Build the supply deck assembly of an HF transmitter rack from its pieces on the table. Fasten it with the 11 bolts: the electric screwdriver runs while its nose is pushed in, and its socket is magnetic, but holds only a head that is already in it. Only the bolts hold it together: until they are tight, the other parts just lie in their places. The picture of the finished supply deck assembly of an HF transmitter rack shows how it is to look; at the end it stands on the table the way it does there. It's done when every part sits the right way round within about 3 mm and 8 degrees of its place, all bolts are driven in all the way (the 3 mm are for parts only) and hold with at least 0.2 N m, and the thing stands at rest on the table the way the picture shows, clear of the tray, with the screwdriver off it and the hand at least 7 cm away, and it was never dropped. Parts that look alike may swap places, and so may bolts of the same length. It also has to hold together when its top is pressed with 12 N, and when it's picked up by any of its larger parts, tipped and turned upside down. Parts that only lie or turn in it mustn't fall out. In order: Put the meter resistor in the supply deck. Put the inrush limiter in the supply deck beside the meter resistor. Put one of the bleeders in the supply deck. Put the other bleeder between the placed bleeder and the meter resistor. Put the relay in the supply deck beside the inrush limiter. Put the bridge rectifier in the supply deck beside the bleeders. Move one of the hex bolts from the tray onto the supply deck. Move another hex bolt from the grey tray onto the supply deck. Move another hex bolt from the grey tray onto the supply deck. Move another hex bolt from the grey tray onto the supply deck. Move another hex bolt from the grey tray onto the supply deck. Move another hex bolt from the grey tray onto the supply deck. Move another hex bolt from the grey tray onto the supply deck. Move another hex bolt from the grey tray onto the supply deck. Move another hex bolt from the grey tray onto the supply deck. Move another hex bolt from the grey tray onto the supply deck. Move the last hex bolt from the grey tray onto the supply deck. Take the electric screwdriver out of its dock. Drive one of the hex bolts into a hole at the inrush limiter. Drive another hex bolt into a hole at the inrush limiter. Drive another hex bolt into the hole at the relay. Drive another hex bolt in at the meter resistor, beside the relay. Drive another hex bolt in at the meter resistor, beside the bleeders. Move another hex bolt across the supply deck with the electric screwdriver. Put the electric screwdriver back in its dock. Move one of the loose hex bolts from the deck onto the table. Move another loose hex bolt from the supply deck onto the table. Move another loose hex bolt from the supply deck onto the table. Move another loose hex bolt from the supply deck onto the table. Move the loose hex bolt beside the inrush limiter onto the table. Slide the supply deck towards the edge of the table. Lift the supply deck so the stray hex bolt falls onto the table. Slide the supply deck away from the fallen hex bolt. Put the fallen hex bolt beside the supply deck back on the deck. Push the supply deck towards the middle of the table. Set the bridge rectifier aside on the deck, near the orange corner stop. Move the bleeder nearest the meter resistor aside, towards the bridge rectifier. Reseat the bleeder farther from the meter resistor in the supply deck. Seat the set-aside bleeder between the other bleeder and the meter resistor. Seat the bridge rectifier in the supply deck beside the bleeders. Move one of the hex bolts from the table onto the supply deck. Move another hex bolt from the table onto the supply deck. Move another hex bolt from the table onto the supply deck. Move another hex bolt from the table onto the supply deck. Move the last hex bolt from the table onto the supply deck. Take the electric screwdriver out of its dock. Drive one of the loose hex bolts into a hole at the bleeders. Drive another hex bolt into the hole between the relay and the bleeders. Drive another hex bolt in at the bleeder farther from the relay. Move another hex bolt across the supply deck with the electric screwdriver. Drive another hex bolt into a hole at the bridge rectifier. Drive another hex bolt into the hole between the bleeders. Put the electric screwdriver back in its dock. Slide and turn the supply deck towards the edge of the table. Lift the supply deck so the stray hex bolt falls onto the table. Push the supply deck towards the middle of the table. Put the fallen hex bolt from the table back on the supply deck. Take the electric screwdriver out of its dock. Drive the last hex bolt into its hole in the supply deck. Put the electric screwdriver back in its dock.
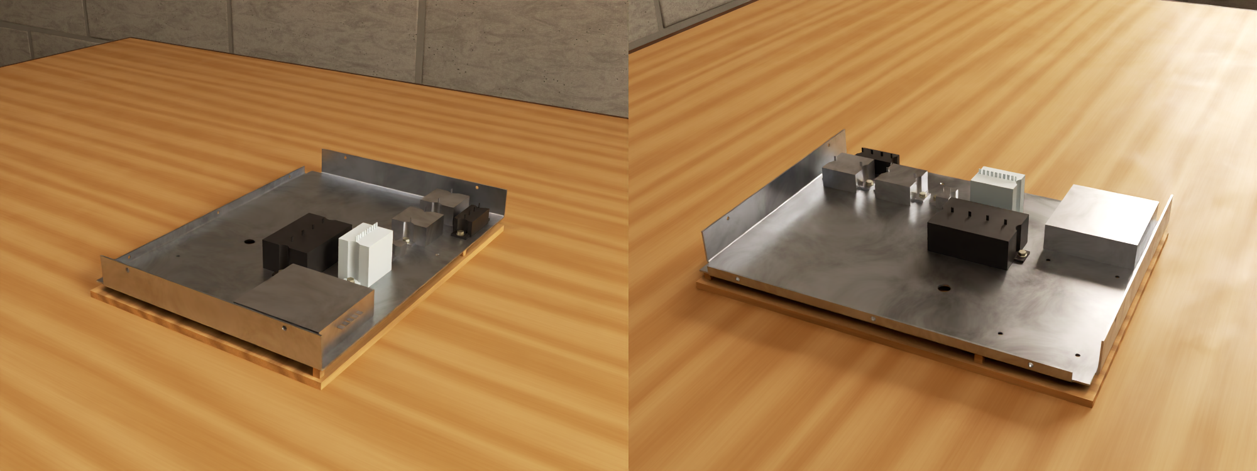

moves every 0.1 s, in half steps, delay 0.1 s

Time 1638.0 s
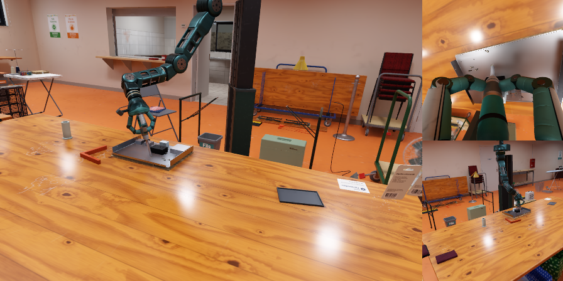C520 R433596525525596490465518592024t500479635i518510634m483510634e460524588

R493504501i488486489
R494502502i488486489
Ri488486489
Ri488486489
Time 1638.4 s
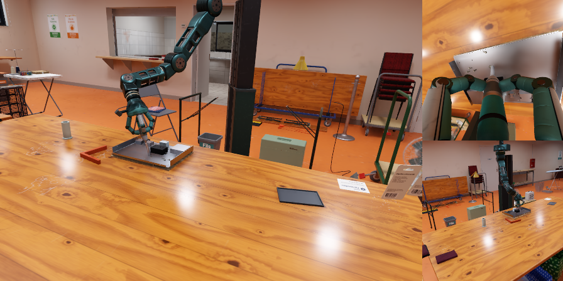C520 R431597525525596490465518592024t500479635i518510634m483510634e458523587

Ri488486489
Ri488486489
Ri488486489
Ri488486489
Ri488487489
Ri488487489
R498502501t500512492i488487489
R497504500i488487489
R497504500i488487489
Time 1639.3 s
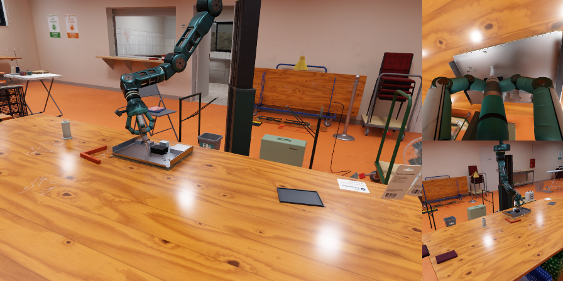C520 R431597526525596491465518592024t500479635i518510634m483510634e458523587

R499502498i488487489
R500502500i488487489
Ri488487489
Ri488487489
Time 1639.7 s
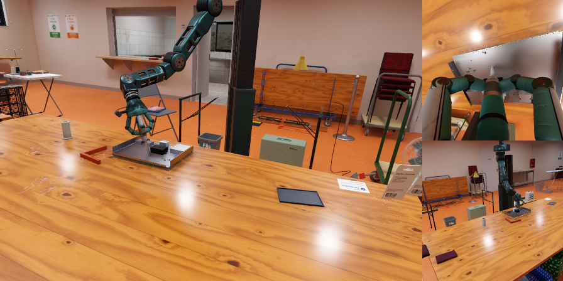C520 R431598525525596490465518592024t500479635i518510634m483510634e457522587

Ri488487489
Ri488487489
Ri488487489
Ri488487489
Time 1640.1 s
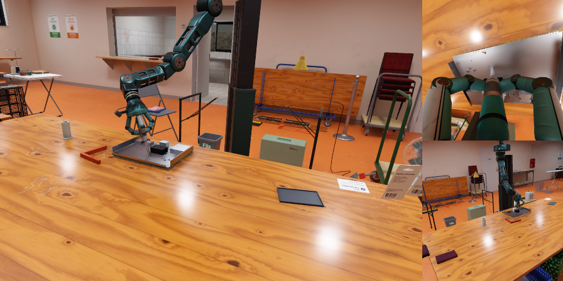C520 R431598525525596490465518592024t500479635i518510634m483510634e457522587

Ri488487489
Ri488487489
Ri488487489
Ri488487489
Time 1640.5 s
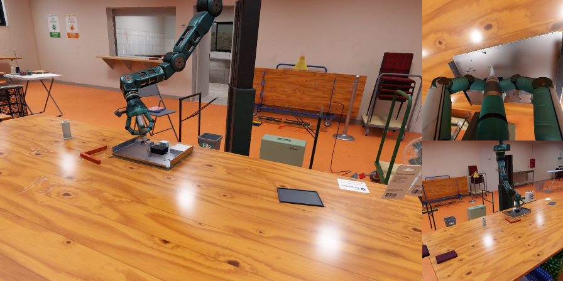C520 R431598525525596490465518592024t500479635i518510634m483510634e457522587

Ri488487489
Ri488487489
Ri488487489
Ri488487489
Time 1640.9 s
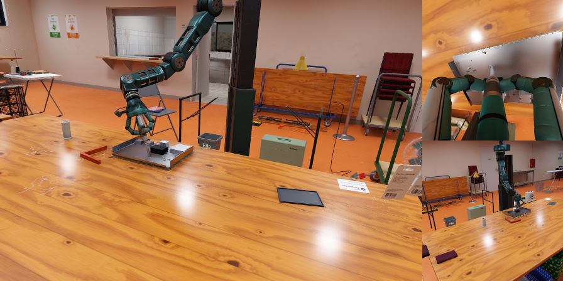C520 R431598525525596490465518592024t500479635i518510634m483510634e457522587

Ri488487489
Ri488487489
Ri488487489
Ri488487489
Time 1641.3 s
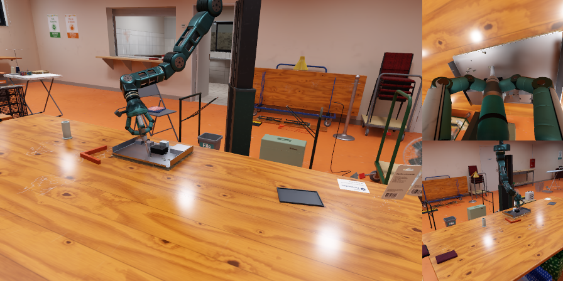C520 R431598525525596490465518592024t500479635i518510634m483510634e457522587

Ri488487489
Ri488487489
Ri488487489
Ri488487489
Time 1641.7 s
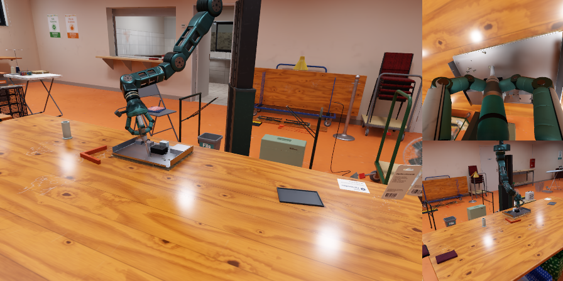C520 R431598525525596490465518592024t500479635i518510634m483510634e457522587

Ri488487489
Ri488487489
Ri488487489
Ri488487489
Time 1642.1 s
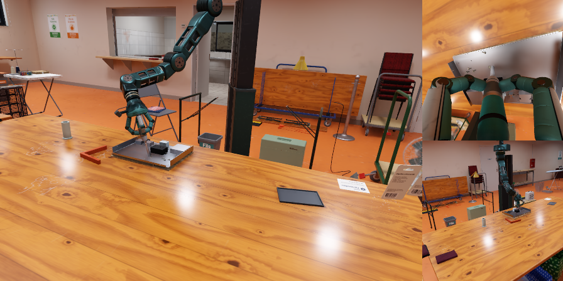C520 R431598525525596490465518592024t500479635i518510634m483510634e457522587

Ri488487489
Ri488487489
Ri488487489
Ri488487489
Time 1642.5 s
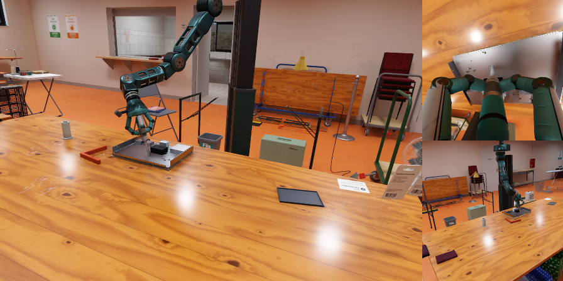C520 R431598525525596490465518592024t500479635i518510634m483510634e457522587

Ri488487489
Ri488487489
Ri488487489
Ri488487489
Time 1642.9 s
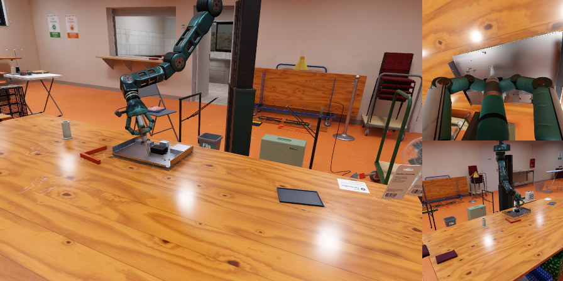C520 R431598525525596490465518592024t500479635i518510634m483510634e457522587

Ri488487489
Ri488487489
Ri488487489
Ri488487489
